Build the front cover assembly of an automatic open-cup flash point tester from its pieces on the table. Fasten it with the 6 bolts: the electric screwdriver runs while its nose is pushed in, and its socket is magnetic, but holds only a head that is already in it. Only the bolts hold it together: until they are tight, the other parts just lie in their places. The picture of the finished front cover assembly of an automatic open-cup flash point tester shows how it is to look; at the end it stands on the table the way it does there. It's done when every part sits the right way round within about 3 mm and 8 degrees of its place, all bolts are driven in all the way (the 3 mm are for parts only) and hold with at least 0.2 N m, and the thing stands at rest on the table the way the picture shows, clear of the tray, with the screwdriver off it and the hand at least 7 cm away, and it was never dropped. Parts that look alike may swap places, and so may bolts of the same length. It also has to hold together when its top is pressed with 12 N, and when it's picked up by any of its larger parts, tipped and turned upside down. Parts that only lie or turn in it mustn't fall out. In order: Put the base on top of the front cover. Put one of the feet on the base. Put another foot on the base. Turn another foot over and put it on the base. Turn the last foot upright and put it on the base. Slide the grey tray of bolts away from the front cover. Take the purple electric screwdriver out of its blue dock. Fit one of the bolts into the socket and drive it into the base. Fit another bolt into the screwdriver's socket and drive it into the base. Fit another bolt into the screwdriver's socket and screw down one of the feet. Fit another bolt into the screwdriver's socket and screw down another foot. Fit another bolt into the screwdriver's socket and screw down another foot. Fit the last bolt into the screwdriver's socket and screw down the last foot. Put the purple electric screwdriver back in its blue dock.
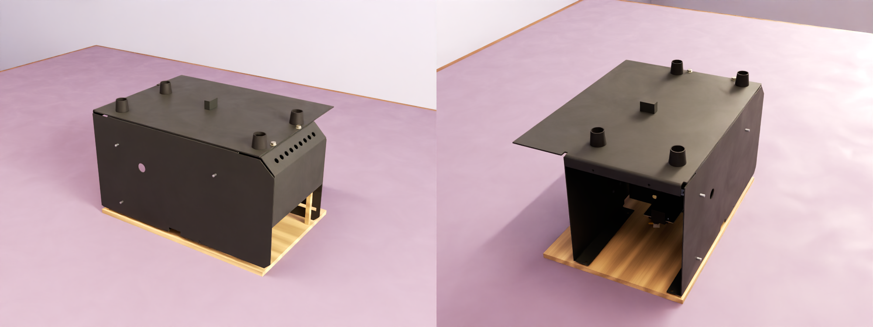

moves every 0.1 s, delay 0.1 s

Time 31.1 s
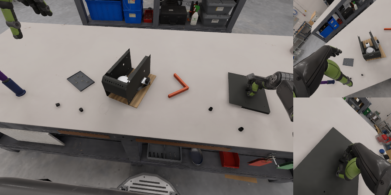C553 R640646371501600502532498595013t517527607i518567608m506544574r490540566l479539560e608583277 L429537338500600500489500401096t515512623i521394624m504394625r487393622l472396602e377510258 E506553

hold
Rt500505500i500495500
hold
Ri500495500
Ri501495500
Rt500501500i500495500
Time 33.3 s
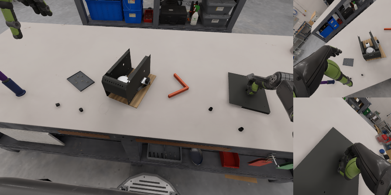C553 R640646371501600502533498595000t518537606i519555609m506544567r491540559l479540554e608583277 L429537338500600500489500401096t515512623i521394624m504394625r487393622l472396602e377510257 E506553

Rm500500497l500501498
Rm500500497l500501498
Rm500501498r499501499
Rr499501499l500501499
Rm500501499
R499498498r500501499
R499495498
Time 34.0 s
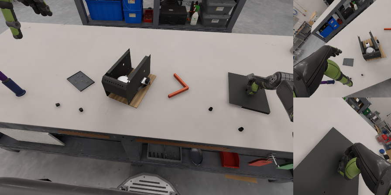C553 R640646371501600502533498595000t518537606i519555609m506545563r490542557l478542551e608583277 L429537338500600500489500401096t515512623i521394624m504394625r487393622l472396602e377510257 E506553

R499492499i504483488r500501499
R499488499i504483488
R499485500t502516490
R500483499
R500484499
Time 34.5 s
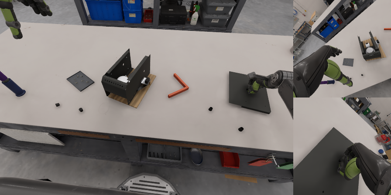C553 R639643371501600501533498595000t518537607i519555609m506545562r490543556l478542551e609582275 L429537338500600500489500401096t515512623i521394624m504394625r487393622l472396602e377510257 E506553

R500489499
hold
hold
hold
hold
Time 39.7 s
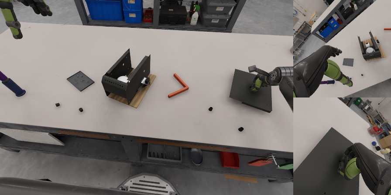C553 R642639371501600502556498583000t518537607i519555609m506545562r490543556l478542551e609581276 L429537338500600500489500401096t515512623i521394624m504394625r487393622l472396602e377510257 E506553

R505495496499518500500
R504495493500518500500
R503495489500519501500
R504496485500519501500
R504496482500518500500
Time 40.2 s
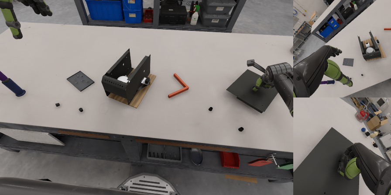C553 R645638367500600501582499558000t518537607i519555609m506545562r490543556l478542551e608582277 L429537338500600500489500401096t515512623i521394624m504394625r487393622l472396602e377510257 E506553

R504496478499518500500
R503496475500518501500
R503496472500518501500
R502497469499519501500
R502497467499519501500
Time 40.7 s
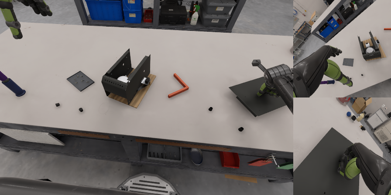C553 R647638354501600501596499526000t518537607i519555609m506545562r490543556l478542551e612584269 L429537338500600500489500401096t515512623i521394624m504394625r487393622l472396602e377510257 E506553

R502498465500518501500
R502499466500517501500
R502499472499514501500
R500501480499510501500
R499505489
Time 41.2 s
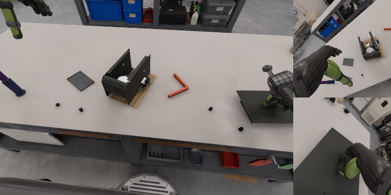C553 R648639339500600502600500497000t518537607i519555609m506545562r490543556l478542551e616586262 L429537338500600500489500401096t515512623i521394624m504394625r487393622l472396602e377510258 E506553

R499508495500502500500
R499507498
R498505498
R499504499t501515490
R500504499t500510494i502489493
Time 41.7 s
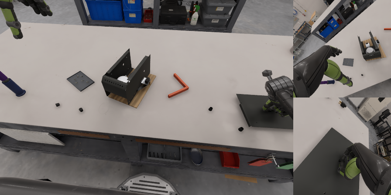C553 R648644336500600501600500492000t517537607i519555609m506545562r490543556l478542551e615588261 L429537338500600500489500401096t515512623i521394624m504394625r487393622l472396602e377510258 E506553

Rt500502499i500498499
R499497499t500498500i499502500
Rt500496500i498504500
Rt500492500i498510499m500499502r500499501l500499501
Rt500490500i499512498m500499505r500497503l500500503
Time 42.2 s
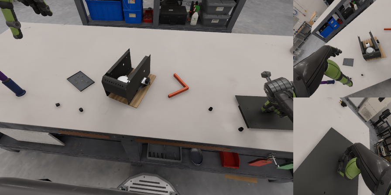C553 R648645336500600502600500492002t517534607i518558609m506545563r490543556l478542551e615588261 L429537338500600500489500401096t515512623i521394624m504394625r487393622l472396602e377510258 E506553

Rt500494501i499508499m500499506r500498506l500499504
Rt500498500m500500506l501497504
R499497499m500500506r500500503l501498505
R499489499i500499500m500500505r500500502l500500503
R500481499r500500502l500500503e506491499
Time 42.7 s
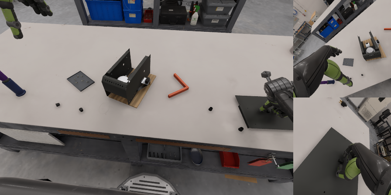C553 R648644336500600501600500493014t517527607i517567608m506544571r490540562l479539557e616588261 L429538338500600500489500401096t515512623i521394624m504394625r487393622l472396602e377510258 E506553

R500475499m500500502r500500502
R500473499r500500502
R500475499r500500502
R500481498r500500502
R500490499
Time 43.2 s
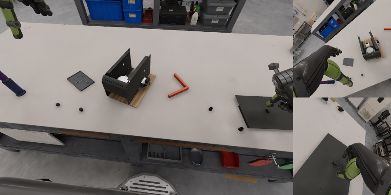C553 R648632336500600502600500492013t517527607i517567608m506544574r490540565l478539559e619583260 L429537338500600500489500401096t515512623i521394624m504394625r487393622l472396602e377510258 E506553

hold
hold
hold
hold
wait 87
B501496500
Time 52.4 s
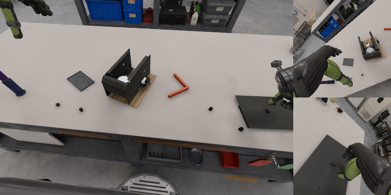C553 R648630336500600501600500492013t517527607i517567608m506544574r490540566l478539559e619583260 L429537338500600500489500401096t515512623i521394624m504394625r487393622l472396602e377510258 E506553

B501488500
B502479500
B504470500
B505461500
B506454500
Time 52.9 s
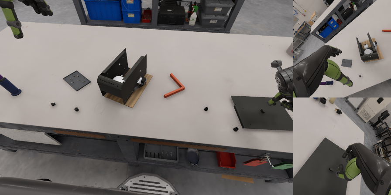C553 R649630336500600501600500492013t517527607i517567608m506544574r490540566l478539559e623583260 L430537338500600500489500401096t515512623i521394624m504394625r487393622l472396602e382509258 E506553

B506448500
R500499499 B507444500
B507441500
B507439500
B508438500
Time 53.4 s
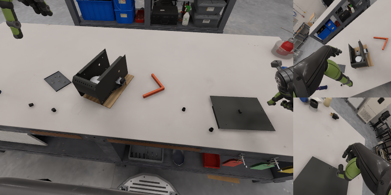C553 R648630336500600501600500492013t517527607i517567608m506544574r490540566l478539559e619583260 L429538338500600500489500401096t515512623i521394624m504394625r487393622l472396602e378510258 E506553

B508439500
B507441500
B506445500
B506450500
B506456499
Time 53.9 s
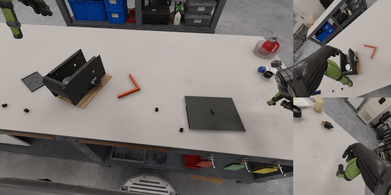C553 R648631336500600501600500492013t517527607i517567608m506544574r490540566l478539559e621583260 L429537338500600500489500401096t515512623i521394624m504394625r487393622l472396602e379510258 E506553

B505463500
B503471500
B502480500
B502489500
hold
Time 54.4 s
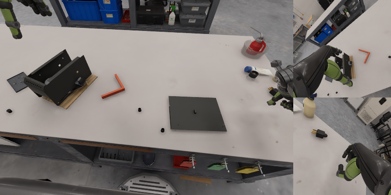C553 R647631336500600501600500492013t517527607i517567608m506544574r490540566l478539559e618583260 L428537338500600500489500401096t515512623i521394624m504394625r487393622l472396602e376510258 E506553

hold
hold
hold
hold
hold
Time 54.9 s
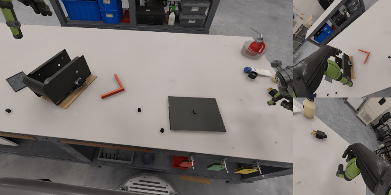C553 R648630336500600501600500492013t517527607i517567608m506544574r490540566l478539559e619583260 L429537338500600500489500401096t515512623i521394624m504394625r487393622l472396602e378510258 E506553

hold
hold
hold
hold
hold
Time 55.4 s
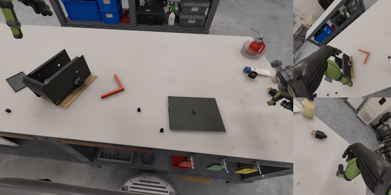C553 R648630336500600501600500492013t517527607i517567608m506544574r490540566l478539559e619583260 L429537338500600500489500401096t515512623i521394624m504394625r487393622l472396602e378510258 E506553

hold
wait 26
R497500500499498501500
R494501501498495502500
R490503501496492504500
R485504502495488505500
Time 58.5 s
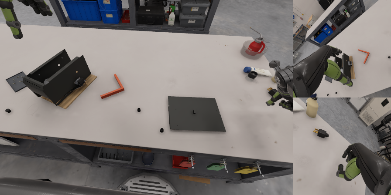C553 R646631336497600498600503499013t517527607i517567608m506544574r490540566l478539559e619583260 L429537338500600500489500401096t515512623i521394624m504394625r487393622l472396602e377510258 E506553

R481505503494485506500
R477506503492482508500
R473506504491478509500
R470506503491474509500
R467506503492472510500
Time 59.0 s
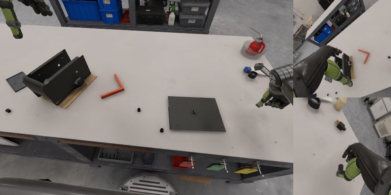C553 R634635338487597481594518530013t517527607i517567608m506544574r490540566l478539559e618583262 L429537338500600500489500401096t515512623i521394624m504394625r487393622l472396602e377510258 E506553

R465506502492469511500e499499504
R463505501492466511500
R462503500493464511500
R460502500494463512500e497499506
R460501499496461512500
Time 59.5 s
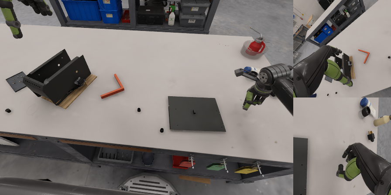C553 R614638338487590458553542574013t517527607i517567608m506544574r490540566l478539559e616584264 L429537338500600500489500401096t515512623i521394624m504394625r487393622l472396602e378510258 E506553

R460500498498460512500
R461499498499460512500e497500506
R462497498501459512500
R463496498503460512500e497499506
R464496498505461512500
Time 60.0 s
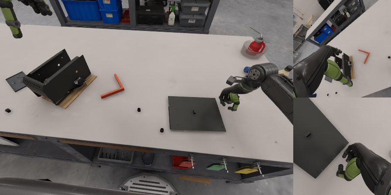C553 R591637337506588453470547583013t517527607i517567608m506544574r490540566l478539559e614583268 L429537338500600500489500401096t515512623i521394624m504394625r487393622l472396602e378510258 E506553

R466495498507463511500e497499505
R467495497508465511500
R469493498509467511500e497499504
R471494498509469511500
R473493498510472510500e498499504
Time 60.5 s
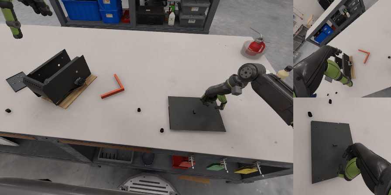C553 R573636338512596473416524549013t517527607i517567608m506544574r490540566l478539559e612584270 L429537338500600500489500401096t515512623i521394624m504394625r487393622l472396602e378510258 E506553

R475493498510475510500
R479493499510479509500e498498503
R481494499509482508500
R484494499508484507500e499499503
R486496498506487506500
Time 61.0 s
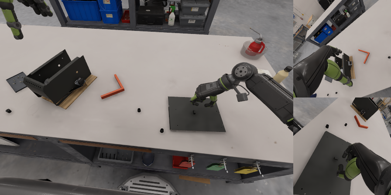C553 R560633338503600494401504514013t517527607i517567608m506544574r490540566l478539559e612583272 L429538338500600500489500401096t515512623i521394624m504394625r487393622l472396602e378510258 E506553

R489496498505491505500
R492496499504494503500e499499502
R496498499502496502500
hold
hold
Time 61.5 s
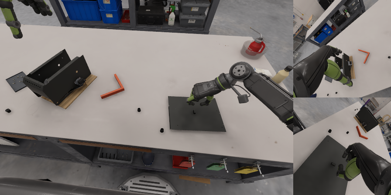C553 R556631338498600500400498503013t517527607i517567608m506544574r490540566l478539559e611583273 L429537338500600500489500401096t515512623i521394624m504394625r487393622l472396602e378510258 E506553

hold
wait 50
R501506497
R502516495
R502522494
R501522495
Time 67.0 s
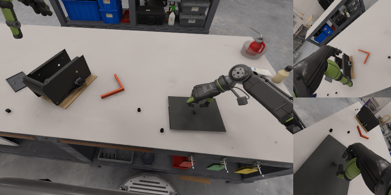C553 R557635337498600499400498503013t517527607i517567608m506544574r490540566l478539559e611585272 L429537338500600500489500401096t515512623i521394624m504394625r487393622l472396602e378510258 E506553

R500519496
R500515498
R501511499
R500507499
R500503499
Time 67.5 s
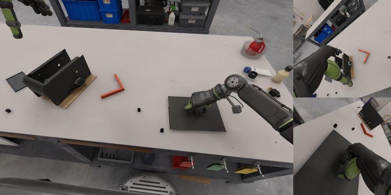C553 R557645336498600499400498503013t517527607i517567608m506544574r490540566l478539559e610589270 L429537338500600500489500401096t515512623i521394624m504394625r487393622l472396602e378510258 E506553

hold
hold
Rt500505500i500495500
hold
Ri501495500
Ri501495500
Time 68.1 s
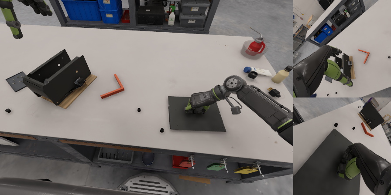C553 R557646336498600500400498503007t517531607i518563608m506544574r490540566l478539559e609589270 L429537338500600500489500401096t515512623i521394624m504394625r487393622l472396602e378510258 E506553

Rt500501500i501495500
Rt500502500i500495500
Rt500503500i500495500
Rt500504500i500495500
Ri500500499
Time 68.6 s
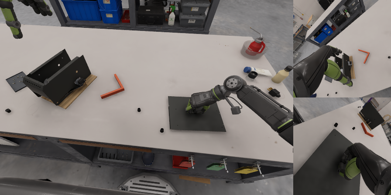C553 R557646336498600500400498503001t517534607i518556609m506544574r490540566l478539559e610589270 L429537338500600500489500401096t515512623i521394624m504394625r487393622l472396602e378510258 E506553

Rt500503499
Rt500503497i501494497
Rt501508494i502488494m500500497r500500497l501501498
Rt502514491i504483490
Ri504483489m500500497r500500497l501501497
Rt502516491i504483489m500500497r500500497
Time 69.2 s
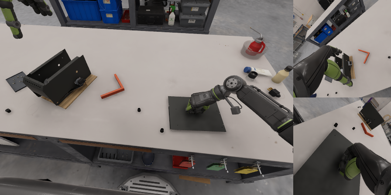C553 R557646336498600500400498503000t518536606i519555608m506544572r490540564l479540557e610589270 L429537338500600500489500401096t515512623i521394624m504394625r487393622l472396602e378510258 E506553

Rm500500497r500500497l500500498
Rm500500497r500500497l500500498
Rm500500497r500500497l500500498
Rt502516490m500500497l500501498
Rm500500497r500501497l500501498
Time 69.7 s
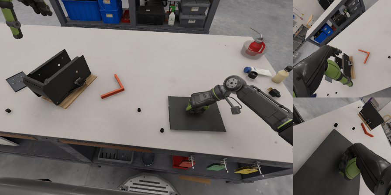C553 R557646336498600500400498503000t518536606i519555609m507544567r490540559l479540554e610589270 L429537338500600500489500401096t515512623i521394624m504394625r487393622l472396602e378510258 E506553

Rm500500497l500501498
Rl500501498
Rm500501498r500501499
hold
Rr499501499
Rr499501499
hold
R501496499r500501499
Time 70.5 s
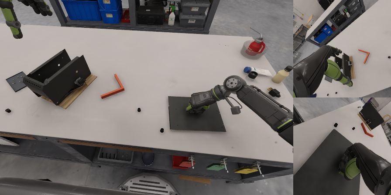C553 R557646336498600500400498503000t518536606i519555609m507545563r490542556l478542551e610589270 L429537338500600500489500401096t515512623i521394624m504394625r487393622l472396602e378510258 E506553

R502493499
R501490500i504483488
R500487500r500501500
R499484500
R499484499
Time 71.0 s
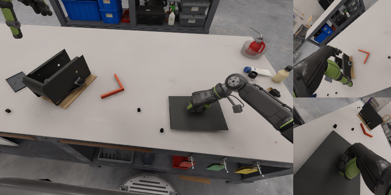C553 R557642336498600500400498503000t517536607i519554609m507545563r490543556l478542551e610587270 L429537338500600500489500401096t515512623i521394624m504394625r487393622l472396602e378510257 E506553

R500489499i504483487
hold
hold
hold
hold
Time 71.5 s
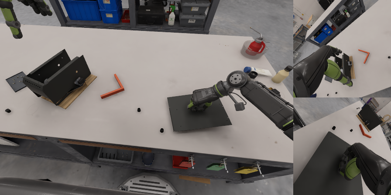C553 R557640336498600500400498503000t517536607i519554609m507545563r490543556l478542551e611587270 L429537338500600500489500401096t515512623i521394624m504394625r487393622l472396602e378510257 E506553

hold
hold
hold
Ri504483486
hold
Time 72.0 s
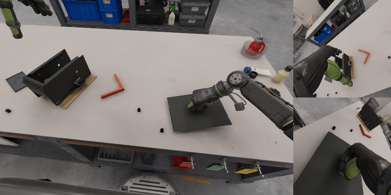C553 R557640336498600500400498503000t517536607i519554609m507545563r490543556l478542551e611587270 L429537338500600500489500401096t515512623i521394624m504394625r487393622l472396602e378510257 E506553

hold
hold
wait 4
Rt503515491
hold
hold
